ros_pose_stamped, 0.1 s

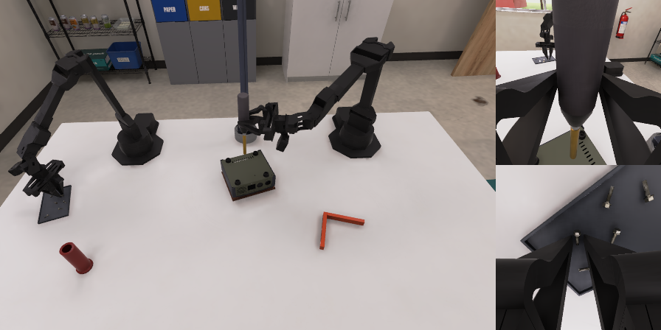R 314 -695 16, 0 0 -100, 98 -21 0, 11. L 261 -6 285, -22 -97 -12, -98 22 0, 35. Camera 974 6 810, -70 0 -71, 2 100 -2
right_pose: {position: {x: 0.3139, y: -0.6954, z: 0.0162}, orientation: {x: 0.778, y: 0.629, z: 0.000, w: 0.002}}
right_gripper: {position: 0.0108}
left_pose: {position: {x: 0.2615, y: -0.0061, z: 0.2846}, orientation: {x: 0.466, y: -0.585, z: 0.415, w: 0.518}}
left_gripper: {position: 0.0346}

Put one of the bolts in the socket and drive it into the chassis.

right_pose: {position: {x: 0.3139, y: -0.6954, z: 0.0162}, orientation: {x: 0.778, y: 0.629, z: 0.000, w: 0.001}}
right_gripper: {position: 0.0059}
left_pose: {position: {x: 0.2615, y: -0.0060, z: 0.2843}, orientation: {x: 0.466, y: -0.585, z: 0.415, w: 0.518}}
left_gripper: {position: 0.0246}
